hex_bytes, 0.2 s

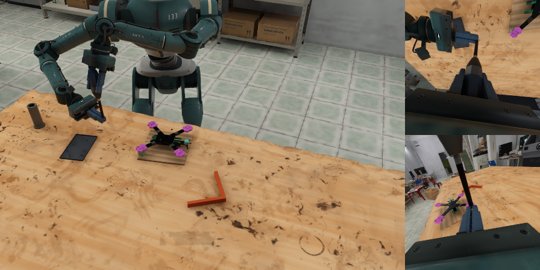R -383 769 1032, 82 16 -55, -56 1 -83, 2. L -378 622 1019, -25 90 -37, 83 0 -55, 34. Base. Camera 905, 0 63 77, 100 0 0

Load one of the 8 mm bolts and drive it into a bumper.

800800800800800800FF37DC7FE7BB800800800FFF800800800
